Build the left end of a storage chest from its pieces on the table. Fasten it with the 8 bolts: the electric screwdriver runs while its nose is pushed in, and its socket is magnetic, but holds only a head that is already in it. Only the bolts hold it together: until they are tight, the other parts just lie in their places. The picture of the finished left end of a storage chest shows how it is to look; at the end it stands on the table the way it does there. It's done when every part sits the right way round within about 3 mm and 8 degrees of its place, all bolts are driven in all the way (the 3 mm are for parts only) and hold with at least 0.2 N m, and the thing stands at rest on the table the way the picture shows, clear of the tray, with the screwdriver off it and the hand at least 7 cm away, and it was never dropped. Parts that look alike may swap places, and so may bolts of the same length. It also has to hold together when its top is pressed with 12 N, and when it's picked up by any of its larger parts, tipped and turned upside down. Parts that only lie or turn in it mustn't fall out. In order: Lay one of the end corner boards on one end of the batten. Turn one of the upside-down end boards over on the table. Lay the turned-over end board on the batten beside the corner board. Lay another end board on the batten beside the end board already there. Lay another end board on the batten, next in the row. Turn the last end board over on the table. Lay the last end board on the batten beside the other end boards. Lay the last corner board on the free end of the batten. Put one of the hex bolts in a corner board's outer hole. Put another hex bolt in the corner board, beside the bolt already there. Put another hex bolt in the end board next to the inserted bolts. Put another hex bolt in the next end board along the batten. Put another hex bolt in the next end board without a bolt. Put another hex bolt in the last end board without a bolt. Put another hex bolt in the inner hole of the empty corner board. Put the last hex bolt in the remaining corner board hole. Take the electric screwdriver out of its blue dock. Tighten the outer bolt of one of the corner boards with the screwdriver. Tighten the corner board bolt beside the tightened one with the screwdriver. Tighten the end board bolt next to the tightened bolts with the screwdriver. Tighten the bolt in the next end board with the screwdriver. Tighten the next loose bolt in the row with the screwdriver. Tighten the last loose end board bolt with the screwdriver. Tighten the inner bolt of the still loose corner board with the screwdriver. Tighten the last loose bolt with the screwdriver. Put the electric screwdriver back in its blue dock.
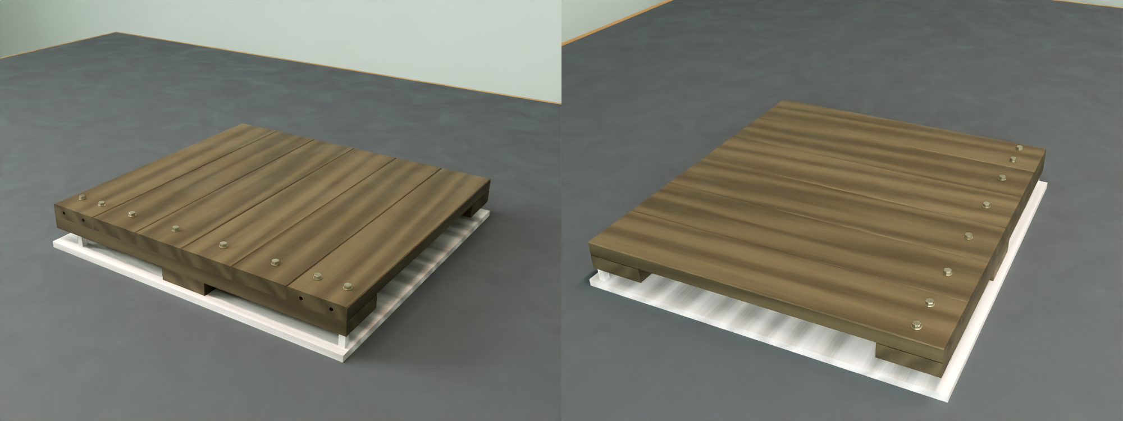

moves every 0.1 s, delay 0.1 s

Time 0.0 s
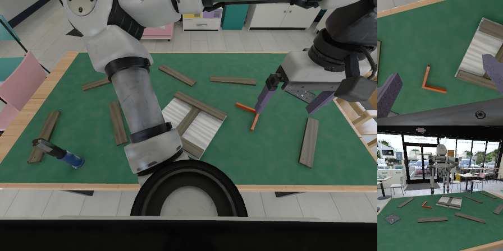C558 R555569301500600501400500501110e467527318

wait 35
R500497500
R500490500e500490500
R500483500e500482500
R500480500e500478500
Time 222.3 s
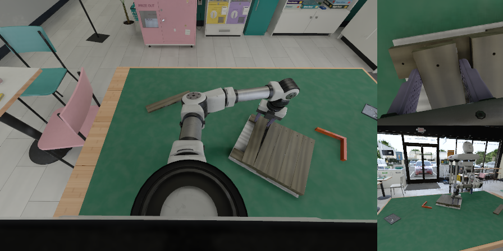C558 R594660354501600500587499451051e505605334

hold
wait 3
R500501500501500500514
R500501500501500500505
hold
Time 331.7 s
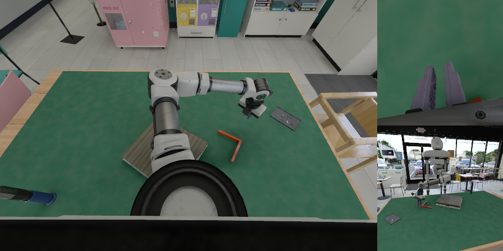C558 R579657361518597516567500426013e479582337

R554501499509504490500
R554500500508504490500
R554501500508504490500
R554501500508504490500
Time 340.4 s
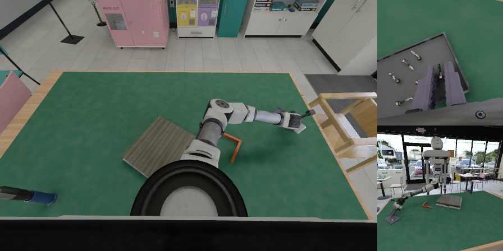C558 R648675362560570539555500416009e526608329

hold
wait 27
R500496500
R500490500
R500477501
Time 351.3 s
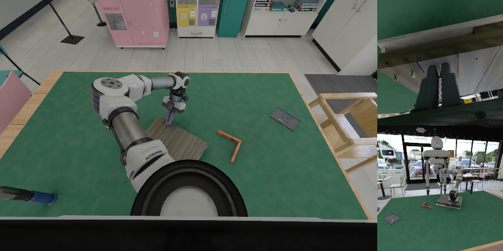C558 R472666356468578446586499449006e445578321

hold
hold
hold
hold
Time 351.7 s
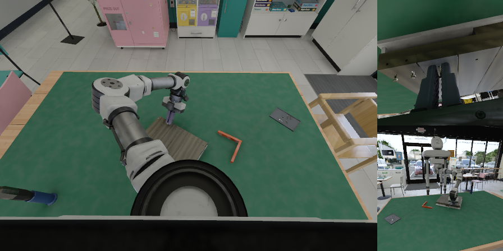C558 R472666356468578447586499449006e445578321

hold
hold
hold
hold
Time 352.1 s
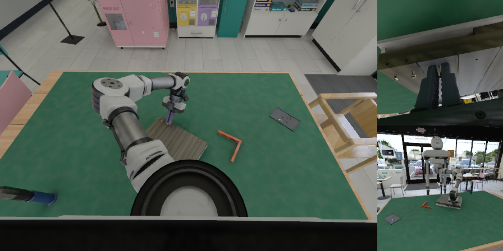C558 R472666356468578447586499449006e445578321

R500500500500500500515
R500500500500500500507
hold
hold
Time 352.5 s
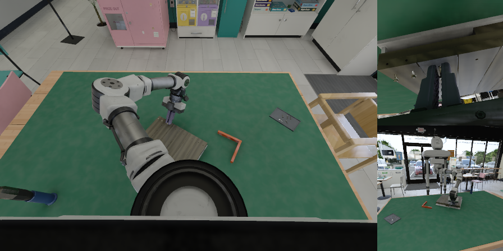C558 R472666356468578447586499449006e445578321

hold
hold
hold
hold
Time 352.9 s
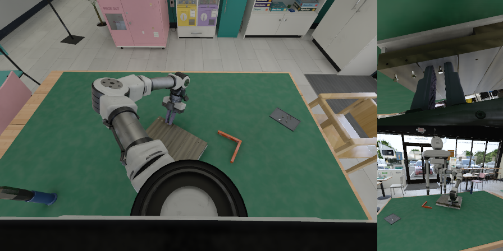C558 R472666356468578447586499449013e445578321

hold
hold
hold
hold
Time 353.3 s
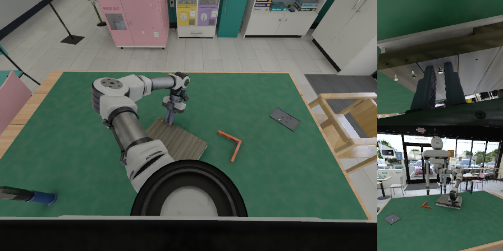C558 R472666356468578447586499449013e445578321

hold
hold
hold
hold
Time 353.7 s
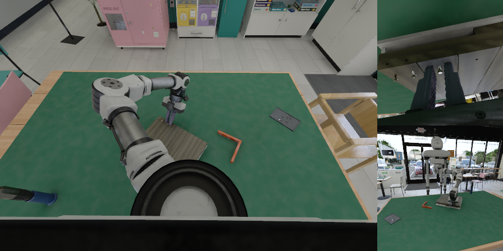C558 R472666356468578447586499449013e445578321

hold
hold
hold
hold
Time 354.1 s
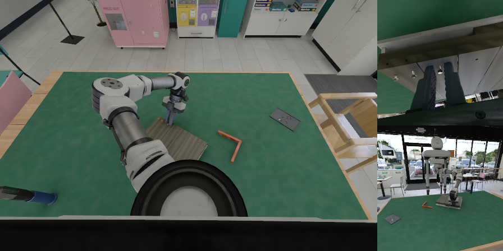C558 R472666356468578447586499449013e445578321

hold
hold
hold
hold
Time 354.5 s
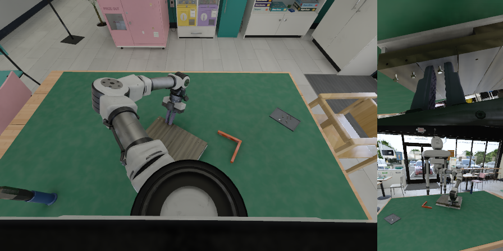C558 R472666356468578447586499449013e445578321

hold
hold
hold
hold
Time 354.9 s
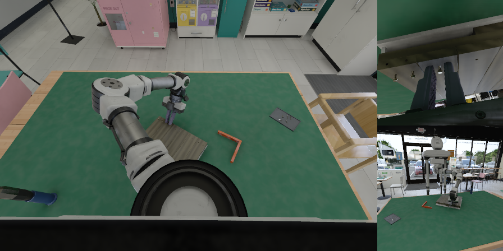C558 R472666356468578447586499449013e445578321

hold
hold
hold
hold
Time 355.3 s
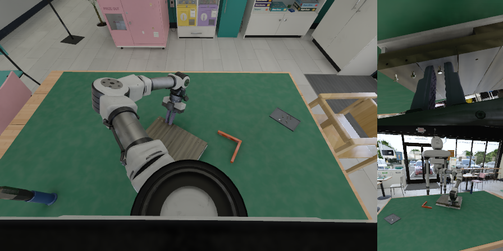C558 R472666356468578447586499449013e445578321

hold
hold
hold
hold
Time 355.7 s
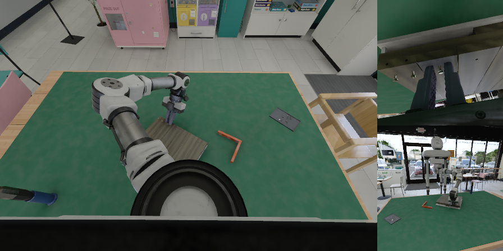C558 R472666356468578447586499449013e445578321

hold
hold
hold
hold
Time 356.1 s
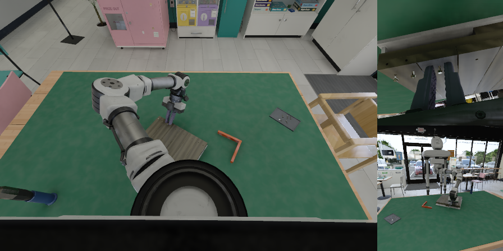C558 R472666356468578447586499449013e445578321

hold
hold
hold
hold
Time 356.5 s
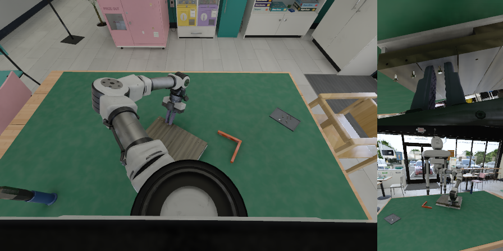C558 R472666356468578447586499449013e445578321

hold
hold
hold
hold
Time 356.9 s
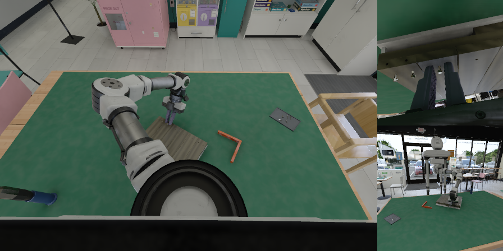C558 R472666356468578447586499449013e445578321

hold
hold
hold
hold
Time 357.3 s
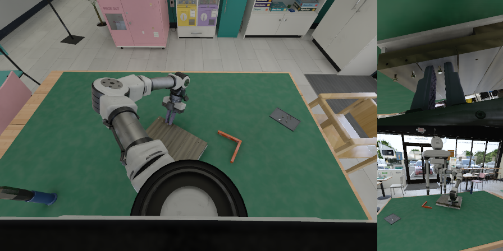C558 R472666356468578447586499449013e445578321

hold
hold
hold
hold
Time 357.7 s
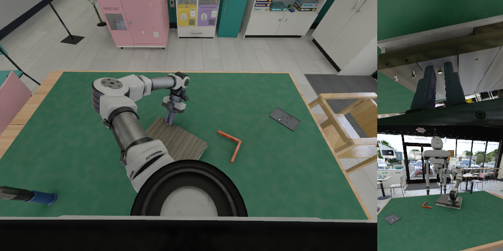C558 R472666356468578447586499449013e445578321

hold
hold
hold
hold
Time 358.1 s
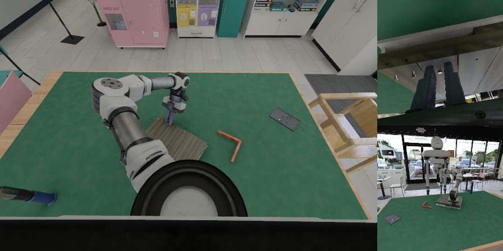C558 R472666356468578447586499449013e445578321

hold
hold
hold
hold
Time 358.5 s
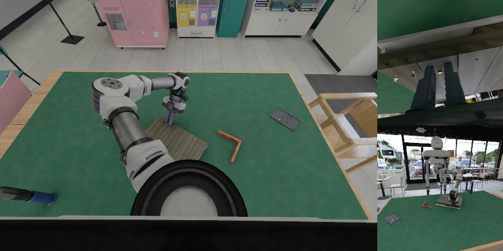C558 R472666356468578447586499449013e445578321

hold
hold
hold
hold
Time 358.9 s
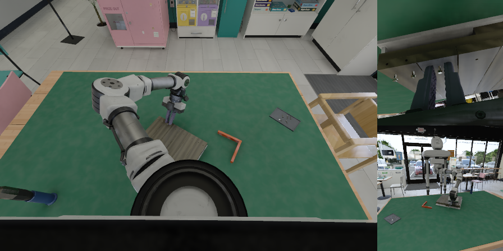C558 R472666356468578447586499449013e445578321

hold
hold
hold
hold
